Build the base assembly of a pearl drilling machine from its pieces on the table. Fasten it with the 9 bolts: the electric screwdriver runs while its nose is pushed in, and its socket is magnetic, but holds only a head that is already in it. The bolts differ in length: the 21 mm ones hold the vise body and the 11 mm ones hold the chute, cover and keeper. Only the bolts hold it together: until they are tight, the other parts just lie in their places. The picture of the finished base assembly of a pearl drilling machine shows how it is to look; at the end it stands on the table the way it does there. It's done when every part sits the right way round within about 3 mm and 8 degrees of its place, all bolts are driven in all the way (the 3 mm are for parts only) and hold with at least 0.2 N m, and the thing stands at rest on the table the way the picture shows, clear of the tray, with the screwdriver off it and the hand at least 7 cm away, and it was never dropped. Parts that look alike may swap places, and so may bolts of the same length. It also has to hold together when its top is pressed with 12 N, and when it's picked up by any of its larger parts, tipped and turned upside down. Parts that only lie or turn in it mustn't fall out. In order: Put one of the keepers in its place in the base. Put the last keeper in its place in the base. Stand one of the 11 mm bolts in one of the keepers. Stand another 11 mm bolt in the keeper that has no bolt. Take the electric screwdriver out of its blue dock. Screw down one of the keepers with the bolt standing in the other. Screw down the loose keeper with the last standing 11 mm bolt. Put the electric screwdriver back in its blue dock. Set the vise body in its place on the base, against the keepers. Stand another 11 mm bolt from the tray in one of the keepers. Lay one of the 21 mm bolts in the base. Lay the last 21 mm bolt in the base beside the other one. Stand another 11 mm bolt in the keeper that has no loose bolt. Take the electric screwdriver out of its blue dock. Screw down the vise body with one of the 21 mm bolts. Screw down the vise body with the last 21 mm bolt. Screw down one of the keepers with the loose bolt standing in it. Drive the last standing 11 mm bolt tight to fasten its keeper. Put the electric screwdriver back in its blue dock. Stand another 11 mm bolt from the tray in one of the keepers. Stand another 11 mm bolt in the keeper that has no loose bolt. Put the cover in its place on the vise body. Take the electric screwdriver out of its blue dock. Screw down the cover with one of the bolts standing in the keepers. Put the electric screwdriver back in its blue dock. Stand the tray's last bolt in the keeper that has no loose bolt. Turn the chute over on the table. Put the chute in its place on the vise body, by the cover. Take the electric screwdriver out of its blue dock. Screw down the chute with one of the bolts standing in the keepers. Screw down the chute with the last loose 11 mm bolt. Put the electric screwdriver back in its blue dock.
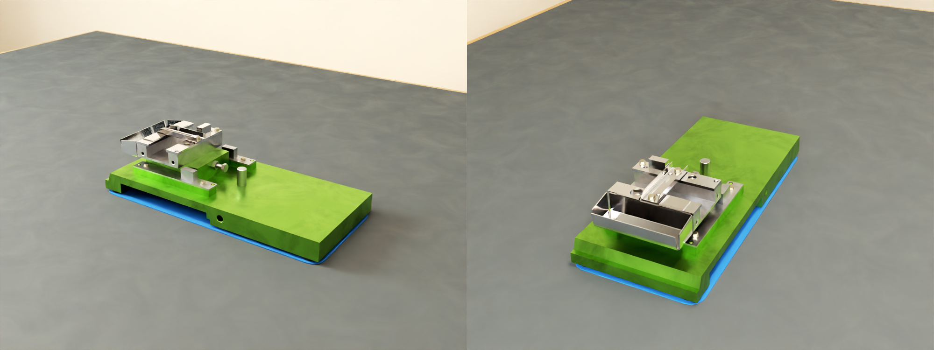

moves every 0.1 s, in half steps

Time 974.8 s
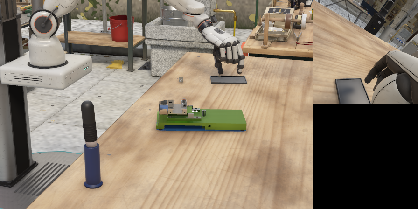C519 R581651772514598487570481431047t521519677i521613678m509561605r486557594l470556585e454544791

R496506509500510504500
R498500504
hold
hold
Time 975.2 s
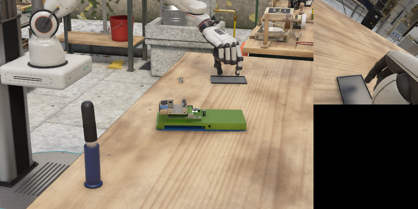C519 R580652773511598486567483428047t521519677i521613678m509561605r486557594l470556585e456545792

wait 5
R498498499
R498500499
R498502499
R498504499
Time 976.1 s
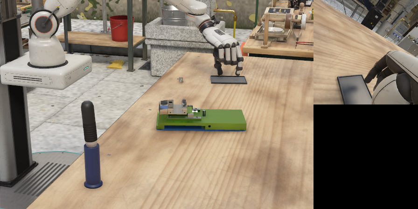C519 R580653773511598486567482428047t521519677i521613678m509561605r486557594l470556585e456545792

R496504498
R496504498
R499502497
R498498499
